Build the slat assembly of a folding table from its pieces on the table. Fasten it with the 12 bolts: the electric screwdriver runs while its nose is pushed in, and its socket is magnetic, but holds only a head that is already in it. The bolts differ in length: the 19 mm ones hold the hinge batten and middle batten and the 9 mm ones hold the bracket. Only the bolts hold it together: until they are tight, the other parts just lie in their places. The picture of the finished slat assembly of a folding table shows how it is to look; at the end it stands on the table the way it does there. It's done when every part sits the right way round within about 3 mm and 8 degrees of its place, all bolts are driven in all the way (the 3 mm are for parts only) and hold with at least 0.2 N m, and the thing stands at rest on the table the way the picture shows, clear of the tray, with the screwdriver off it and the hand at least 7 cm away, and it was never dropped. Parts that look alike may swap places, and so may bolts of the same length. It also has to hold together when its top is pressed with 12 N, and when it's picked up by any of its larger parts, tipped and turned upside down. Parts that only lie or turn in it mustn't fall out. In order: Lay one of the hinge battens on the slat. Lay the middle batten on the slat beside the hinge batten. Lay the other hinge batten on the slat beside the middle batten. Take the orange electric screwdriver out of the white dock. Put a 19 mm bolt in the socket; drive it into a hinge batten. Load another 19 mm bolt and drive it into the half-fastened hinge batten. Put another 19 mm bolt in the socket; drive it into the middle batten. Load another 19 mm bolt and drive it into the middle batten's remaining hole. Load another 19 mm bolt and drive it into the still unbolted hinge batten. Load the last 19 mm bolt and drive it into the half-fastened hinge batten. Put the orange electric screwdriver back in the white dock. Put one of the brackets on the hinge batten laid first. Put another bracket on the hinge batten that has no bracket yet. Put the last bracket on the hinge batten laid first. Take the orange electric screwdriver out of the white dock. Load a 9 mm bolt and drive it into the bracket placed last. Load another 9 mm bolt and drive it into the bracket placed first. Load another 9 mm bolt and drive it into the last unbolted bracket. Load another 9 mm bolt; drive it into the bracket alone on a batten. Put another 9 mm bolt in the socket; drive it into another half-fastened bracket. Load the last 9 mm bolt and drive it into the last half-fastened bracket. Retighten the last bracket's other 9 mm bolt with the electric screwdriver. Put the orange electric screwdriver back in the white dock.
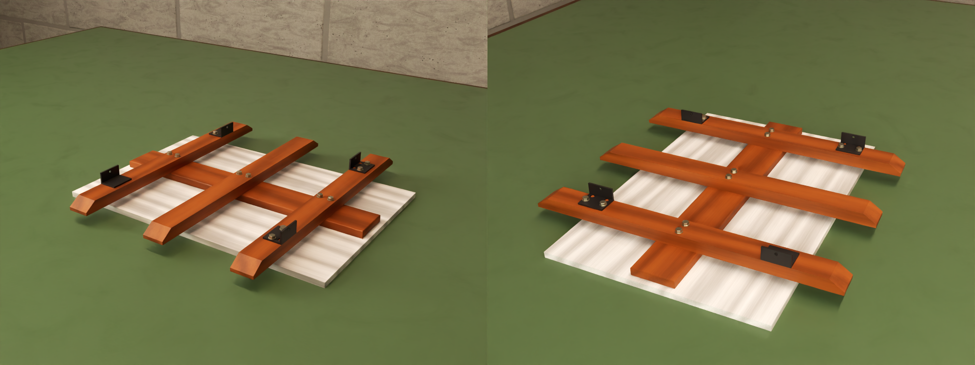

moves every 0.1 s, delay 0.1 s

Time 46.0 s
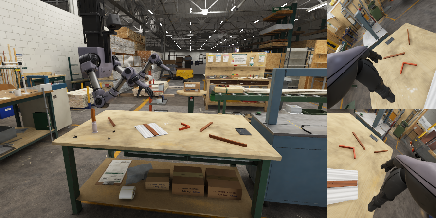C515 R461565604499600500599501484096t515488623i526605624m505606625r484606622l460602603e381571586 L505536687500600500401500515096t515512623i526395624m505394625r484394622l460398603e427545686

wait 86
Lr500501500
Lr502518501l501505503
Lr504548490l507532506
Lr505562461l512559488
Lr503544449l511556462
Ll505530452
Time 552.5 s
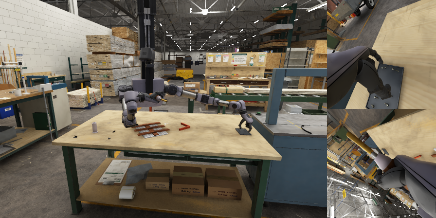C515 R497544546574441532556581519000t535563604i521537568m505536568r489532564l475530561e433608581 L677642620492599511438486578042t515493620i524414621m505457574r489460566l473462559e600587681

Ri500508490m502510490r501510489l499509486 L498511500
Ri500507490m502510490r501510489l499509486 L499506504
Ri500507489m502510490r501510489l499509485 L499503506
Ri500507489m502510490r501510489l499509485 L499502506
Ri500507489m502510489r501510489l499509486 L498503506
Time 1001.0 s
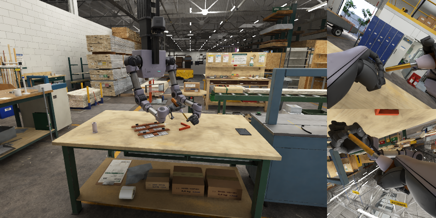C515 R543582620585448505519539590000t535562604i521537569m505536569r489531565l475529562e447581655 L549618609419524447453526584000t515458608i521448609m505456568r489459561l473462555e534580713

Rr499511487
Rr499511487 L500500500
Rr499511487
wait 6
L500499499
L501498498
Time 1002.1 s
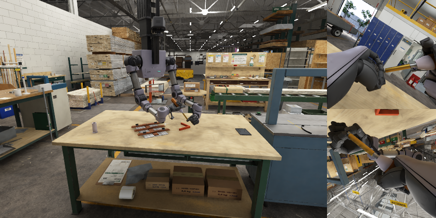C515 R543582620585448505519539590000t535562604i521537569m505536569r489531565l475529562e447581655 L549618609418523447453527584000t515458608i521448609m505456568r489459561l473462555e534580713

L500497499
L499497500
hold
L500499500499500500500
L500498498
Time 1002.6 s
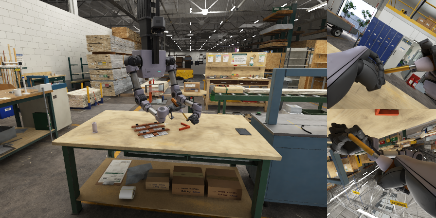C515 R543582620585448505519539590000t535562604i521537569m505536569r489531565l475529562e447581655 L549617609418523447453527584000t515458608i521448609m505456568r489459561l473462555e534580713

L501498498501500500500
L500499499506498504500
R500499500501500501500 L499501501510495508500
L498501502513494511500
L498501502512494511500
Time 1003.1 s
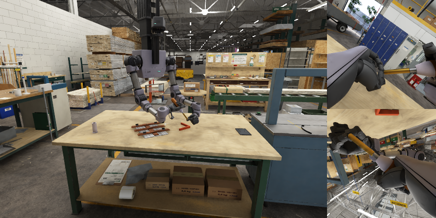C515 R543582620585448505519539590000t535562604i521537569m505536569r489531565l475529562e447581655 L549617609419522446448515584000t515458607i521448609m505456568r489459561l473462555e531581715

L499500501508496507500
hold
R501500500 L501500499
L501502498
L502503498t502498500
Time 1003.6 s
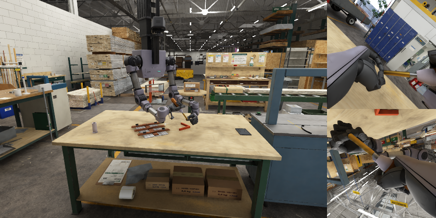C515 R543582620585448505519539590000t535562604i521537569m505536569r489531565l475529562e447581655 L548617609420520444443503582000t515458607i521448609m505456568r489459561l473462555e527582717

L502503499
L503503499
L503503499
hold
Ri501509487
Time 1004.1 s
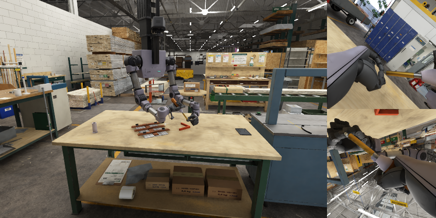C515 R543582620585448504519539590000t535562604i521537569m505536569r489531565l475529562e447581655 L550619608420520444443503582000t516458608i521448609m505456568r489459561l473462555e528582716

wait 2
Rm500510490
L500500500500500499500
R500500501497497502500r499511488 L501501499500503493500
R499500503494494503500 L501501498499506487500
R499500503493493503500i501510488 L502500497499508484500
R500500503493493503500 L501500498499508484500
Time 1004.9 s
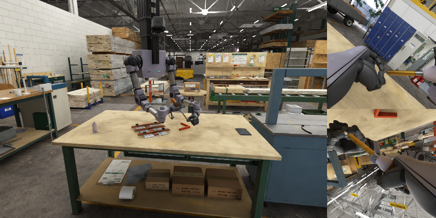C515 R543583621586450510515542589000t535562604i521537568m505536569r489531565l475529562e448581654 L550619608420527447447508584000t516458608i521448609m505456568r489459561l473462555e529581714

R500501503496495503500 L500501499500505489500
R500500500498498502500 L500501500500502495500
hold
R500499500
Rm500510489
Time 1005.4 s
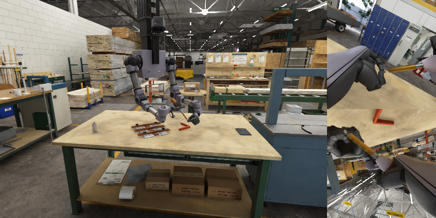C515 R542583622586453519508549587000t535562604i521537568m505536569r489531565l475529562e448580651 L550620608421540453456517588000t516458608i521448609m505456568r489459561l473462555e530580712

R501499500
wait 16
Lt501498499
hold
hold
hold
hold
hold
hold
hold
hold
hold
hold
hold
Rm500510488 Lt500498500
hold
hold
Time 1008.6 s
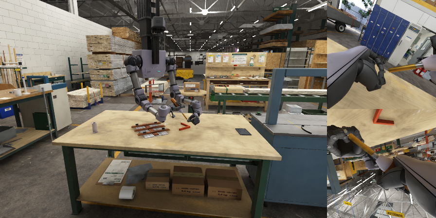C515 R543583622586453519508549587000t535562604i521537568m505536569r489531565l475529562e448580651 L550620608421540453456516588000t516458608i521448609m505456568r489459561l473462555e530580712

hold
hold
Ri501510489
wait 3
R500498498504505499500 L499499499496500502500
R500497494508511496500 L498498499491500504500
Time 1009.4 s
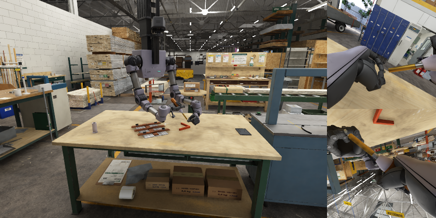C515 R543583622586453519508549587000t535562604i521537569m505535569r489531565l475529562e448580651 L550620608421540453456516588000t515458608i521448609m505456568r489459561l473462555e530580712

R500498495508510496500 L497497501487500505500
Rm500510489 L497497501486500506500
R500499498501502500500 L498497499490499505500
Ri501510488 L500498499495499502500
R500500500
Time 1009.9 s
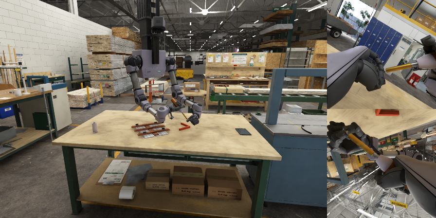C515 R543582620585448504520540589000t535562604i521537569m505535569r489531565l475529562e447581656 L549618607419524447453529584000t515458608i521448609m505456568r489459561l473462555e535579712

L500500501
hold
hold
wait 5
L500499500
L499496500
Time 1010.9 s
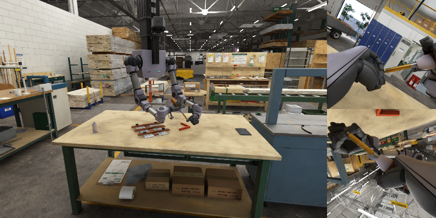C515 R543582620585448504520540589000t535562604i521537569m505535569r489531565l475529562e447581656 L549618608419523446453530583000t515458608i521448609m505456568r489459561l473462555e535579712

L498495501
L498497501
L499499500
L500498498
L500498498502500502500
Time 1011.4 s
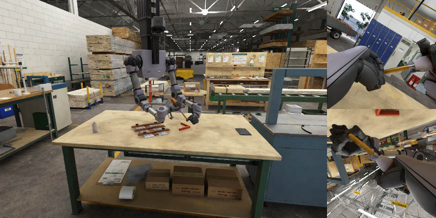C515 R542582620585448504520540589000t535562604i521537569m505535569r489531565l475529562e447581656 L548617608419523446453530583000t515458608i521448609m505456568r489459561l473462555e533580713

L500499500507497506500t502499500
R500500500501500500500 L499501502512495509500
L498502503513494511500
L498501501511495509500
L499500500506497505500
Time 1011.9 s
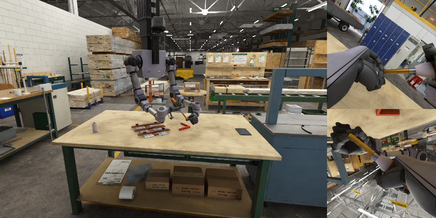C515 R542582620585448504520540589000t535562604i521537569m505535569r489531565l475529562e447581656 L548617608419521445446513583000t515458608i521448609m505456568r489459561l473462555e528582716

R501499500 L501500499
L502501499
L503502499
L503503499
L503504499
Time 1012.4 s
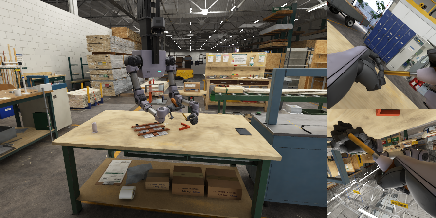C515 R543582620585448504521540589000t535562604i521537569m505535569r489531565l475529562e447581656 L548617608420521444444506582000t516459608i521448609m505456568r489459561l473462555e527582716

L503503499
L502502498t500496498i500502500
hold
Lt500495498i500503499m500500499r500499499l500499499
Rm500510490 Lt501495498i500504498
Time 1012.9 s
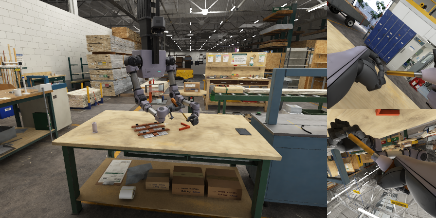C515 R543582620585448504521540590000t535562604i521537569m505535569r489531565l475529562e447581656 L549619608420521444444506582000t516458608i521449608m505456568r489459561l473462555e529581715

Lt501495497i500505497m500500498r500499498l500499498
Lt501494497i500506497m500499498
Lt501493496i499507496m500499498r500500498l500500498
Lm500499498r500499498l500500499
Lt501492495i499508495l500499499
Lt502491495m500500498r500499498l500499499
Ll500499499
Ll500500499
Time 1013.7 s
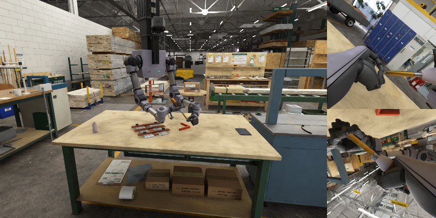C515 R543582620585448504520539590000t535562604i521537569m505536569r489531565l475529562e447581656 L549618608420521444444506582000t515457607i521450609m505455564r488457557l472460552e529581715

Ll500500499
hold
hold
Lm500500499
Rm500510489
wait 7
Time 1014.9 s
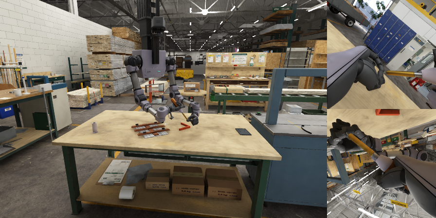C515 R542582620585448504520539590000t535562604i521537569m505536569r489531565l475529562e447581656 L549618608420521444444506582000t515456607i521450609m505455562r488457556l472460551e529581715

hold
hold
hold
hold
hold
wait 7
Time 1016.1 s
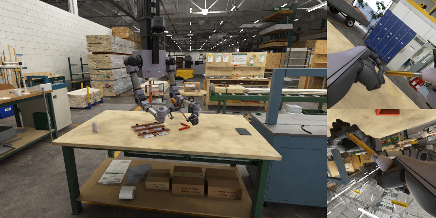C515 R542582620585448504520539590000t535562604i521537569m505536569r489531565l475529562e447581656 L549618608420521444444506582000t515456607i521450609m505455562r488457556l472460551e529581715

hold
hold
Ri501509488
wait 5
Lt502492496m500500501
Lt502497498i500503498m500500504r500501503l500501502
Rm500510488 Lt501505500i501496500m500500507r500501505l500501504
Lt501509501i501492501m500501510r500502509l501503506
Lm500501508r500502507l501502506
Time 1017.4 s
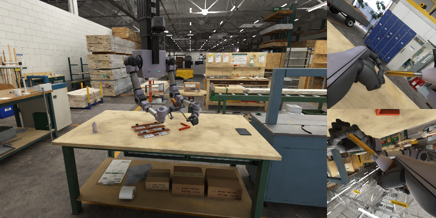C515 R542582620585448504520539590000t535562604i521537569m505536569r489531565l475529562e447581656 L549618608420521444444506582000t515457607i521449608m505456566r488458559l472461553e529581715

Lt500505501l500501505
hold
Lr500500501
R499497501 L504500502
R492488504 L514501507502500501500
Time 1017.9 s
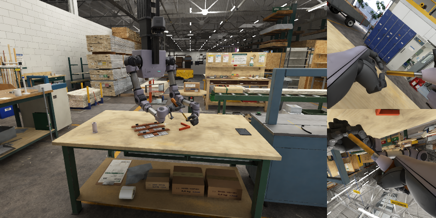C515 R542582620585448504520539590000t535562604i521537569m505535569r489531565l475529562e447581656 L549618608420521444444506582001t516465608i522442610m505457574r489460566l473462560e529581715

R484485507502501503500 L524502516506500502500
R473494508507504510500 L530501528512501504500
R465508508512508516500 L532500537516501506500
R463518509515510520500 L532499541518500506500
R466522508516510521500 L532500540518499506500
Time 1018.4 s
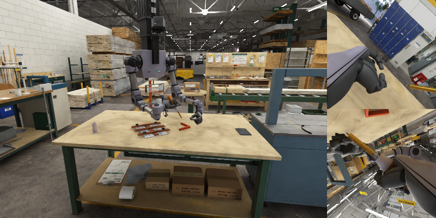C515 R533580622591459494521534592000t535562604i521537569m505535569r489531565l475529562e435584665 L561619618418524448444491583001t516465609i522442610m505457574r489460566l473462560e535581723

R467524506516511521500m500510489 L533501540518498506500
R466525505515511521500 L534502541518497506500
R466527507515510521500 L534502543519496506500
R473529506514509518500 L533502543519495505500
R485530503509506511500 L534500543519494504500
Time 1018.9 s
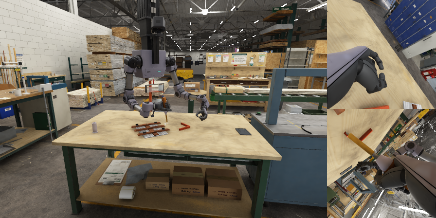C515 R515595625596499471529518594000t535562604i521537569m505535569r489531565l475529562e414583676 L577620640417531453444459572001t516465609i522442610m505457574r489460566l473462560e546579737

R495526501 L533499542519494504500
R500515500 L534498539518493504500
R501505499500500501500 L533498537518492503500
L532498538518491503500
L533497540518490502500
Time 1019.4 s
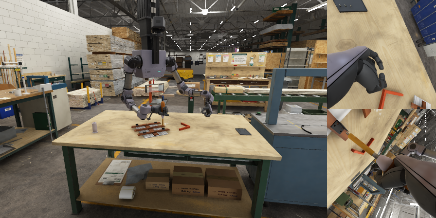C515 R511605625594510467532514594000t535562604i521537569m505535569r489531565l475529562e410582678 L594620661421541455440435547001t516465609i522442610m505457574r489460566l473462560e557572750

L534497541517490501500
L535498541518489501500
L535499542518488500500
L533498541517487500500
L530499541517487499500
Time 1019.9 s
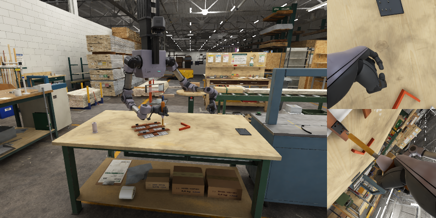C515 R511605625594510467532514594000t535562604i521537569m505535569r489531565l475529562e410582678 L612619683428553454436424512001t516465609i522442610m505457574r489460566l473462560e566563760

L529499540517486498500
L531499540516485497500
L533498541516485496500
L533499542516485496500
L531497542516484495500
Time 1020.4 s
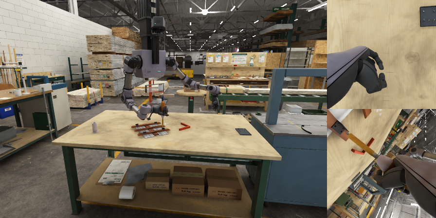C515 R511605625594510467532514594000t535562604i521537569m505535569r489531565l475529562e410582678 L628619704442568455436428473001t516465609i522442610m505457574r489460566l473462560e571556765

L529493541515483493500
L528488540515483492500
L528484538514483492500
L530479537514483492500
Rm500510490 L527474534512484491500
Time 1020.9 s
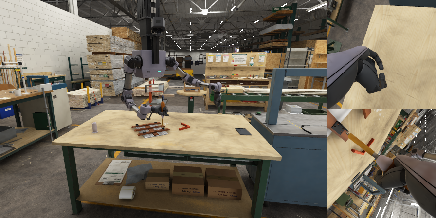C515 R511605625594510467532514594000t535562604i521537569m505535569r489531565l475529562e410582678 L644615725463585461442447438001t516465609i522442610m505457574r489460566l473462560e575550769

L526469532512484490500
L527466532512485489500
L527465529511485489500
L525463529510485488500
L522464527509485488500
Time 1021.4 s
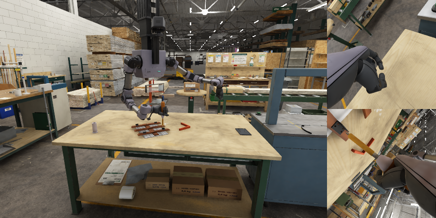C515 R511605625594510467532514594000t535562604i521537569m505536569r489531565l475529562e410582678 L659599743489596473456471415001t516465609i522442610m505457574r489460566l473462560e579541773

L520465527509485487500
L517474523508487488500
Rl498511484 L510499514506492493500
L503518505
L499518499
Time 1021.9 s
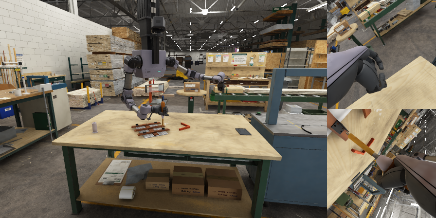C515 R512605625594510467532514594000t535562604i521537569m505536569r489531565l475529562e410582678 L669586756512598487474491404001t516465609i522442610m505457574r489460566l473462560e582537774

hold
hold
hold
hold
hold
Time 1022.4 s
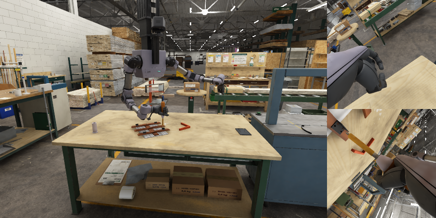C515 R511605625594510467532514594000t535562604i521537569m505536569r489531565l475529562e411582678 L669591756512598488474491404001t516465609i522442610m505457574r489460566l473462560e581540771

hold
hold
hold
Rm501510489
hold
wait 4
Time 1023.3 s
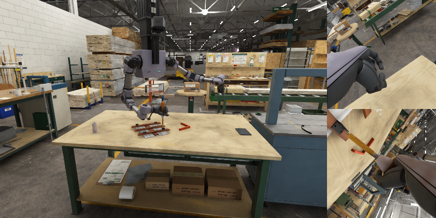C515 R511605625594510467532514594000t535562604i521537569m505536569r489531565l475529562e411582678 L669591756512598488474491404001t516465609i522442610m505457574r489460566l473462560e581541771

Ri501509487
hold
hold
hold
hold
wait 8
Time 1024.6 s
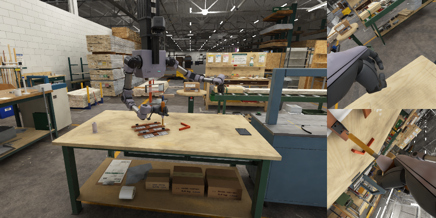C515 R511605625594510467532514594000t535562604i521537569m505536569r489531565l475529562e411582678 L669591756512598488474491404001t516465609i522442610m505457574r489460566l473462560e581541771

hold
hold
Ri501510488
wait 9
Rl498510483
hold
R500502500
R500506499
R500510498
R501512497
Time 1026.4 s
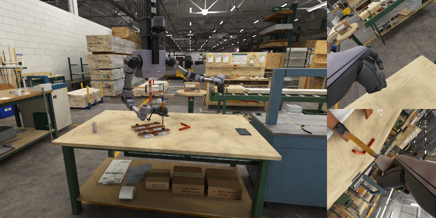C515 R511607625594510467532514594000t535562604i521537569m505536569r489531565l475529562e411582678 L669591756512598488474491404001t516465609i522442610m505457574r489460566l473462560e581541771

R502510498
hold
R500501500
hold
hold
Rm501510488
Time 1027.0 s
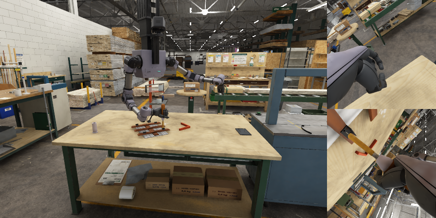C515 R512610624594510467532514594000t535562604i521537569m505536569r489531565l475529562e412583677 L669591756512598488474491404001t516465609i522442610m505457574r489460566l473462560e581541771

hold
hold
hold
hold
hold
hold
hold
Rm501510489
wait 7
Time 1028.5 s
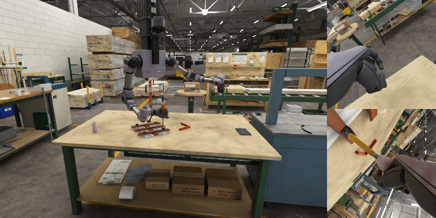C515 R512610624594510467532514594000t535562604i521537569m505535569r489531565l475529562e412583677 L669591756512598488474491404001t516465609i522442610m505457574r489460566l473462560e581541771

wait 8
Rl498511484
Ri501510488
Ri501510488
Ri501510488m501510490
Ri501510488
Ri501510488
Ri501510488
Ri501510488
Ri501510488
Ri501510488
Ri501510488
Ri501510488
Ri501510488
Ri501510488
R500501500i501510488
